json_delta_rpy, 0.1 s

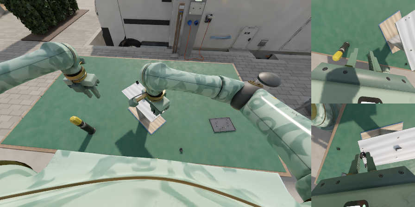R 345 30 254, 0 0 -100, 68 74 0, 19. L 394 337 272, 1 0 -100, 1 -100 0, 31. Base. Head 5 57. Camera 113 7 676, 54 5 -84, 9 -100 0

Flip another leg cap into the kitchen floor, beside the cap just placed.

{"right": {"position": {"x": 0.9, "y": 0.2, "z": -1.9}, "grip": 0.00}}
